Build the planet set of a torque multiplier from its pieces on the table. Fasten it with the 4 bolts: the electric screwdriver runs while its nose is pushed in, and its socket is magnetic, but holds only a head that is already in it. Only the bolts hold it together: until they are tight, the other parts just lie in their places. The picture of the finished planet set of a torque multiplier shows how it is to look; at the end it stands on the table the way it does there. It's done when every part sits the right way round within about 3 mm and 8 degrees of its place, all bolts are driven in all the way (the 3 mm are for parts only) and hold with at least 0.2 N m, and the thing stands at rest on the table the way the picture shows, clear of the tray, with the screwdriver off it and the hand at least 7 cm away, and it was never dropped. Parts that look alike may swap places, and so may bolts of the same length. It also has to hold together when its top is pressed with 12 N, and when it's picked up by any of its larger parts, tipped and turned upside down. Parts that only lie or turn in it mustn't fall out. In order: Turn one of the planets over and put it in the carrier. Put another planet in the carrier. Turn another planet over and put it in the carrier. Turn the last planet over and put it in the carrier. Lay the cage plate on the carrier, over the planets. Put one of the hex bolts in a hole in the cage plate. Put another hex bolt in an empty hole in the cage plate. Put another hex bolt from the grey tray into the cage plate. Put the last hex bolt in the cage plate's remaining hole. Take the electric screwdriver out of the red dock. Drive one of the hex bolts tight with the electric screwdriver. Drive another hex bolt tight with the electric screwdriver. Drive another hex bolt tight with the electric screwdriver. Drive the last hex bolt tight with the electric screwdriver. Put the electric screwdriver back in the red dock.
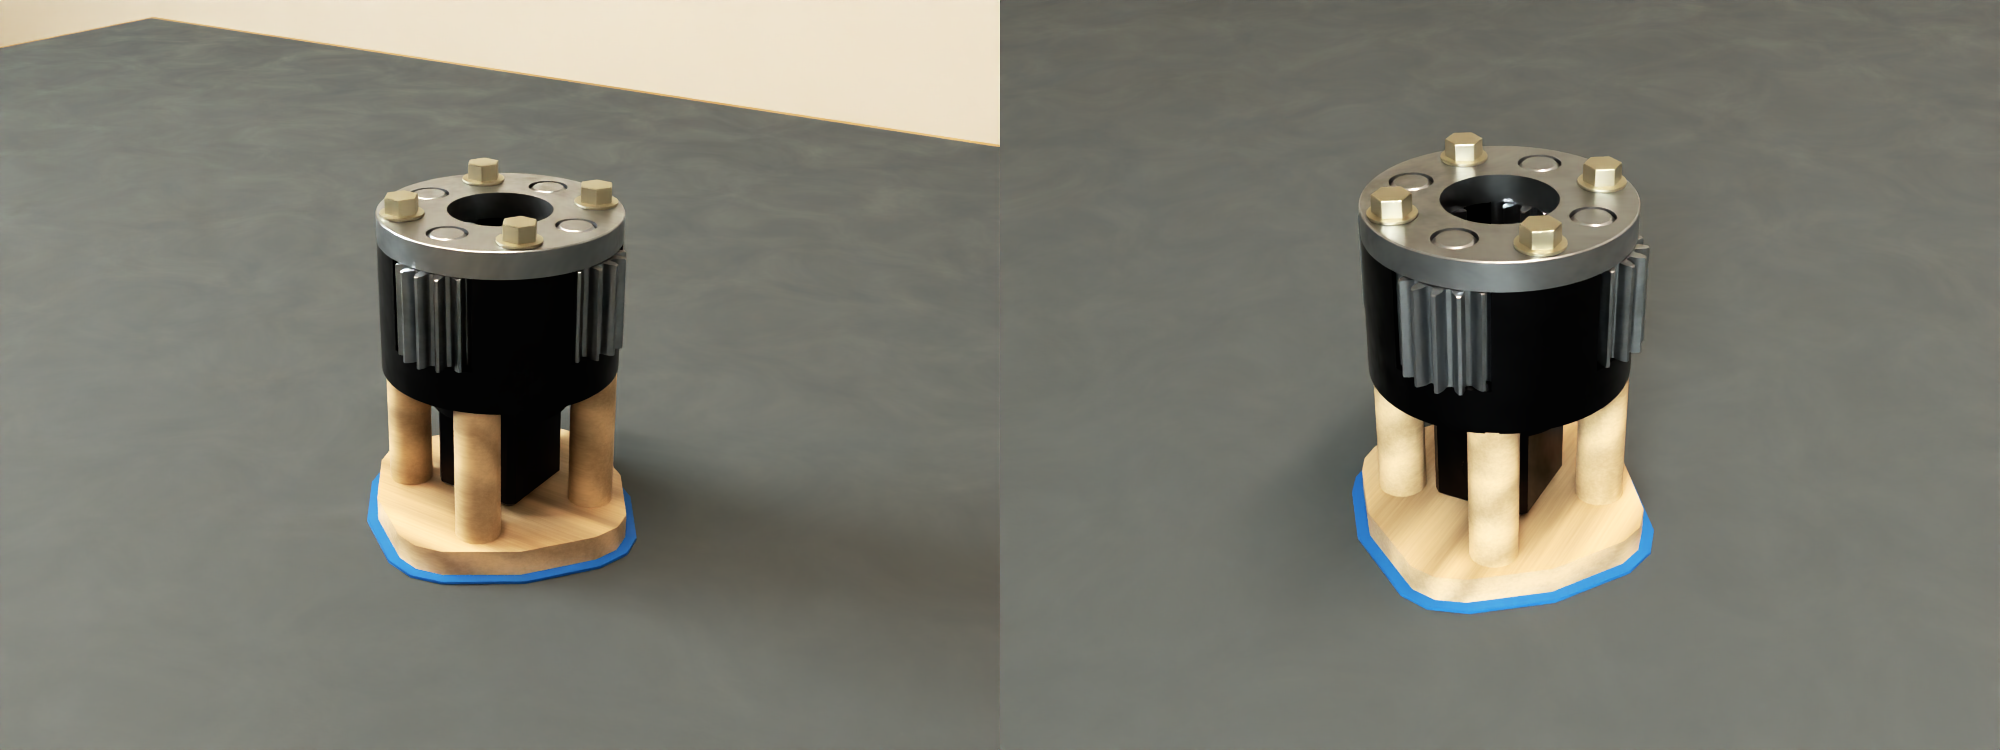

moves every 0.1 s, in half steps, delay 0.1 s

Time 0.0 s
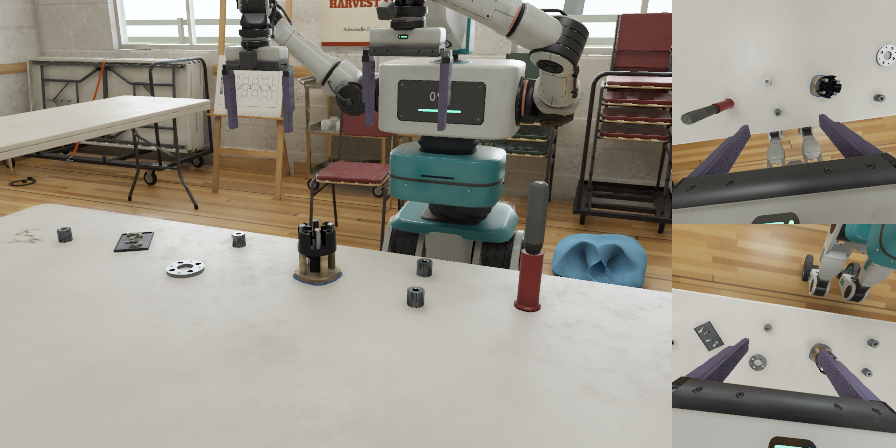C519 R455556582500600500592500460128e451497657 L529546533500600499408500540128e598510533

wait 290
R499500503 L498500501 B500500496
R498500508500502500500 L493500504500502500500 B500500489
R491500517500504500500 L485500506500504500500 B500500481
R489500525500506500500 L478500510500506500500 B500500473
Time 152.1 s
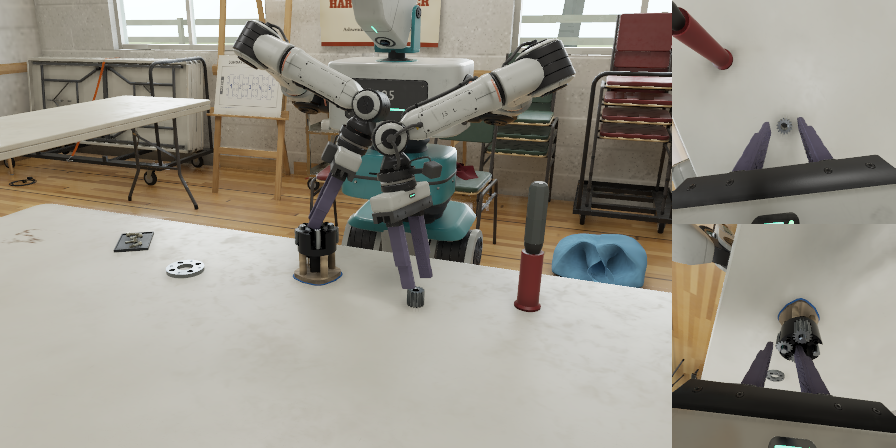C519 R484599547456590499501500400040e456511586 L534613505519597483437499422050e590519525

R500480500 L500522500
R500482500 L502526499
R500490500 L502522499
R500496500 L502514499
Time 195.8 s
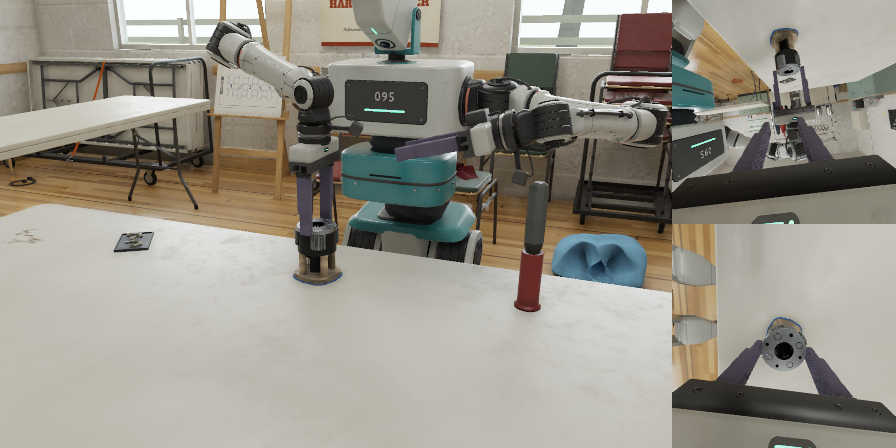C519 R486598540500600499458499409080e439511595 L528556529413526542457500410050e646548545

hold
hold
R501502502
R501498502
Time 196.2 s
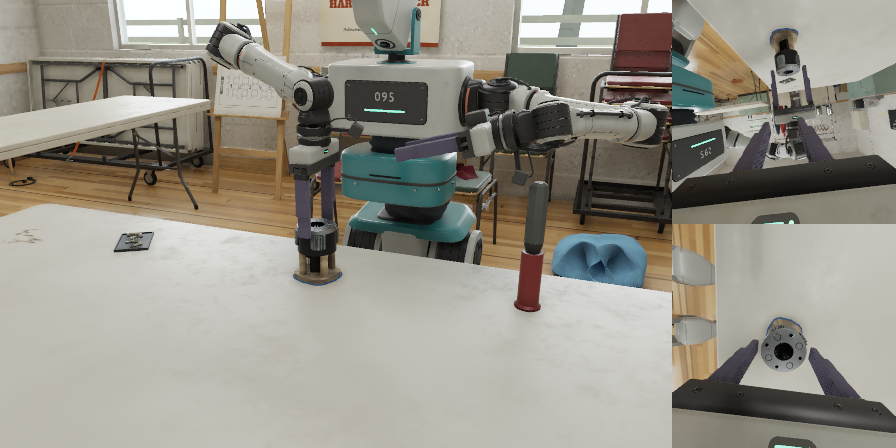C519 R486599541500600500458499409094e439511595 L528557529413526542457500410050e646548545

R500490500
R498482501
R490476506500496500500
R477476512500492500460
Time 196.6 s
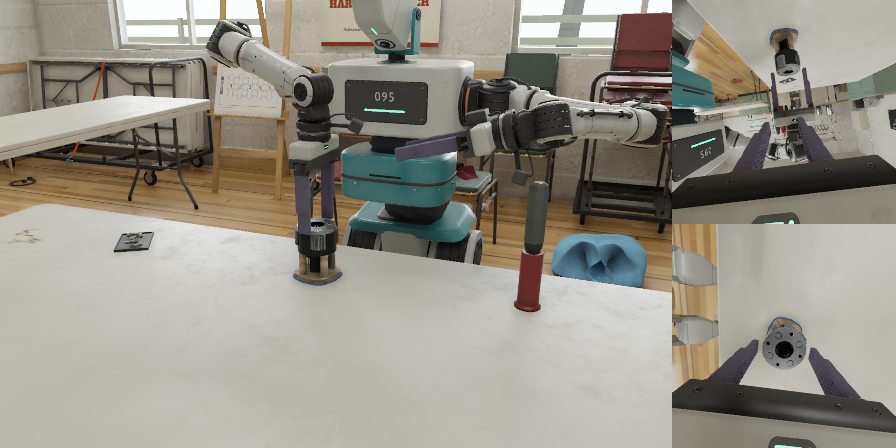C519 R486596541500600499459499409094e439510597 L528557529413526542457500410050e646548545

R457482522500490500460
R438492533500488500460e455496546
R421506543500486500460
R413516549502484499462
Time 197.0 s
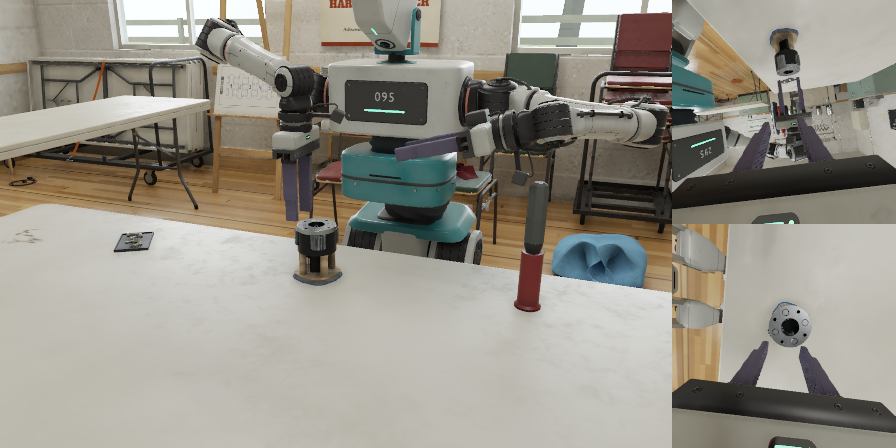C519 R475593546500600499466499406054e432509603 L528557529413526542457500410050e646548545

R413520546502484499500
R417518544501486502500e453516561
R415518545501486502500
R410518545501484502500
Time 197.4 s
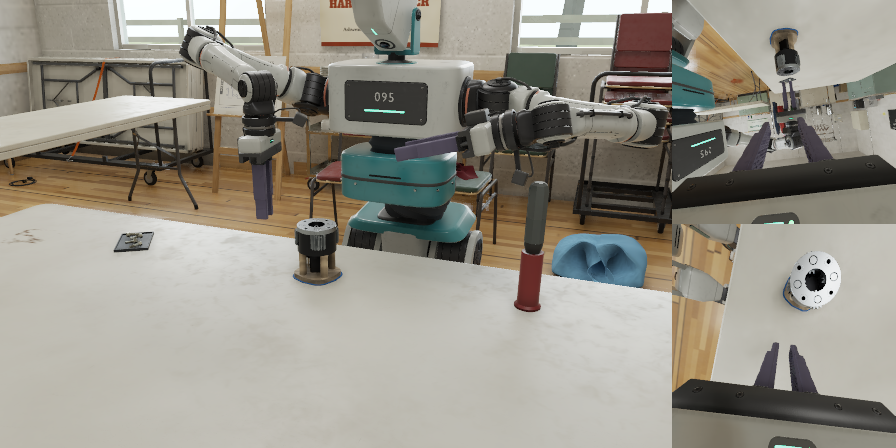C519 R456597557500600499478499403020e419513618 L528556529413526542457500410050e646548545

R406520546501484502500e464526571
R409520546501484502500
R412516544501484502500
R414516543503486501500
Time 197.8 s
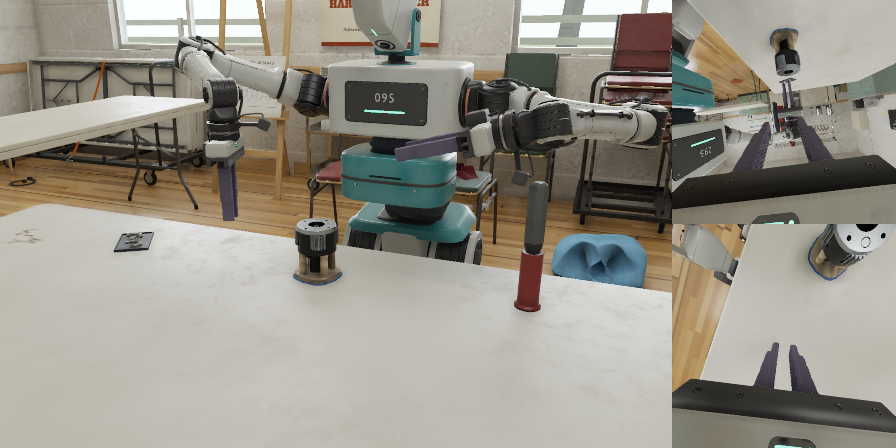C519 R436602567500600499490499400020e410519634 L528557529413526542457500410050e646549545

R414518543503486501500
R412520544501484502500
R411518547500484500500
R411518550500484500500
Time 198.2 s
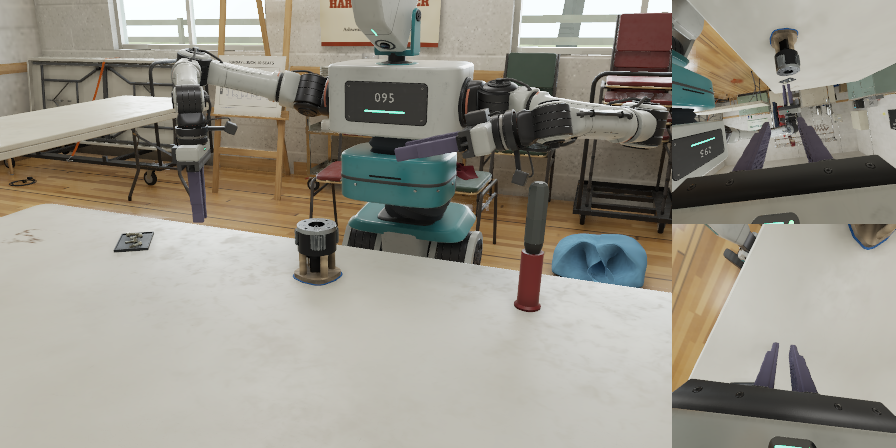C519 R417606576501600499502499400020e406527648 L528557529413526542457500410050e646549545

R414518548501484502500
R415518545501486502500
R413518546501486502500
R411520547501484502500
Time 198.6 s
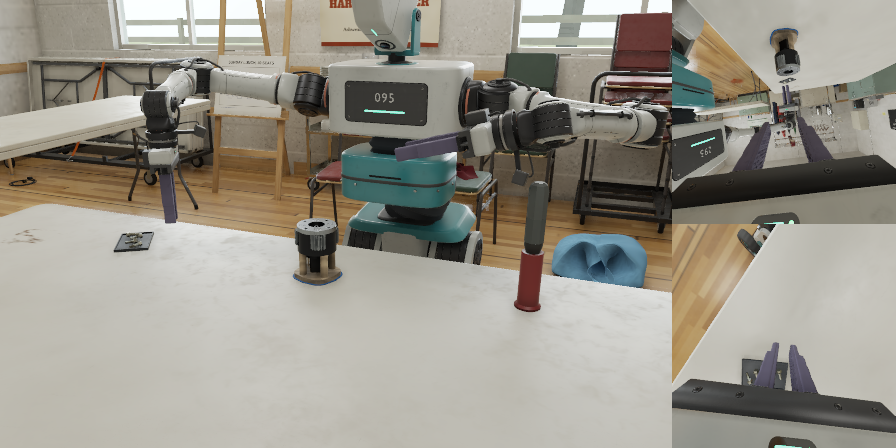C519 R395610588501600499515499401020e405535662 L528557529413526542457500410050e646549545

R416522542501482502500
R428526535499484503500
R448526527499486503500
R469524519501490502500
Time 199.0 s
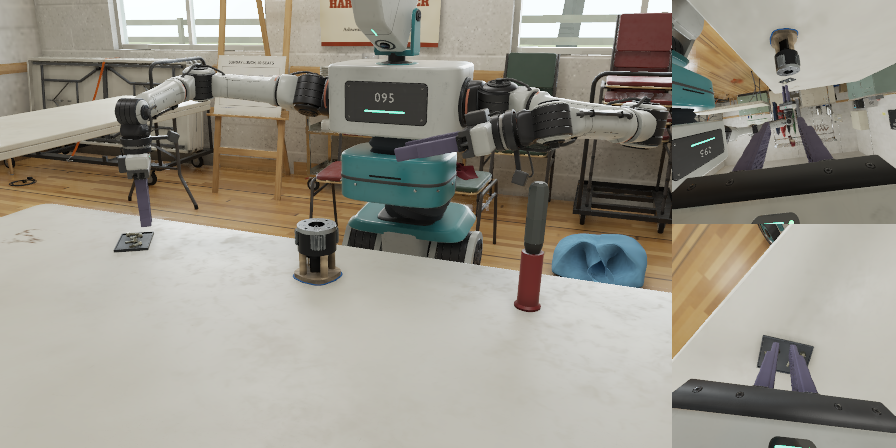C519 R380615596500600499525499403020e406538666 L527557529413526541457500410050e646549545

R486520508501494502500
R497514502500496500500
R500506500500498500500
hold
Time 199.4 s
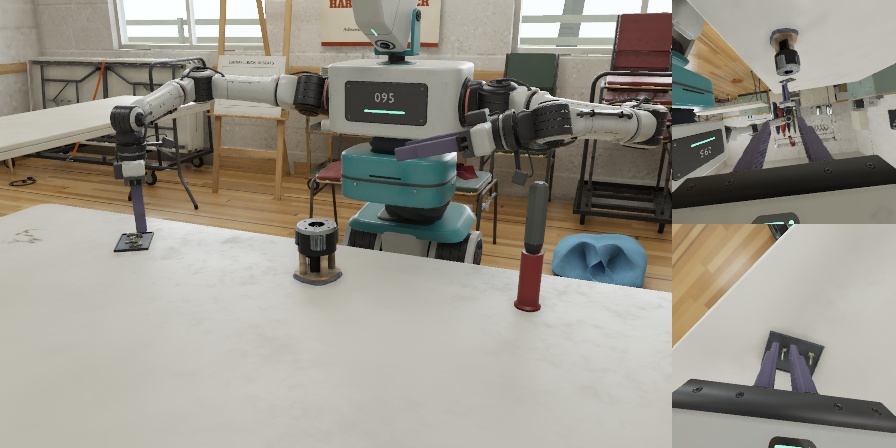C519 R377619597500600500530500405020e405539666 L528557529413526542457500410050e646549545

hold
hold
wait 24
R500502500
R500504500
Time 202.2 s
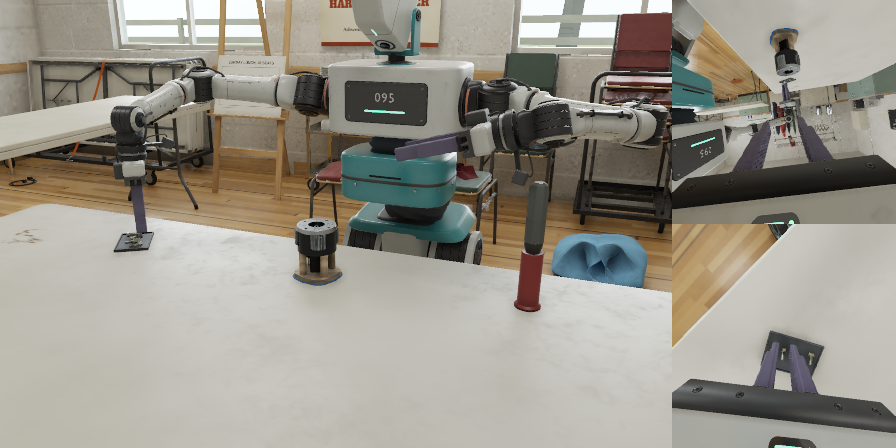C519 R378619597500600500530500405020e405539666 L528557529413526542457500410050e646549545

R502510499
R501516497500498500500
R501520497
R500518500
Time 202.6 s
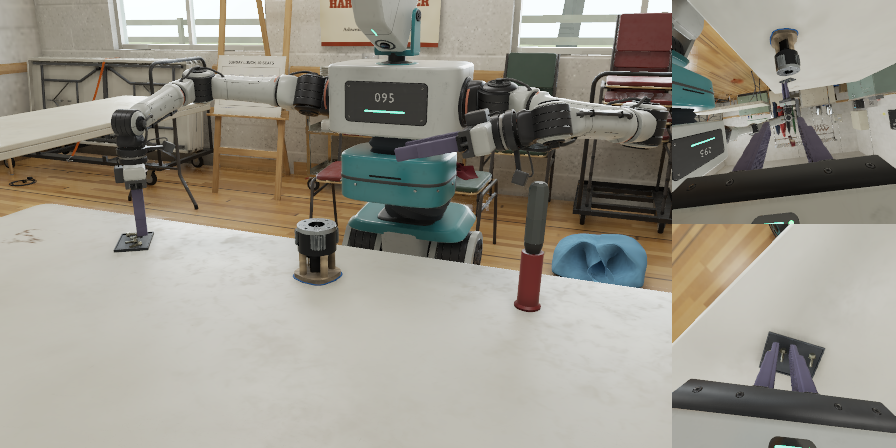C519 R378621597500600500531500405020e405540666 L528557529413526542457500410050e646549545

R501512502
R500506500
hold
hold
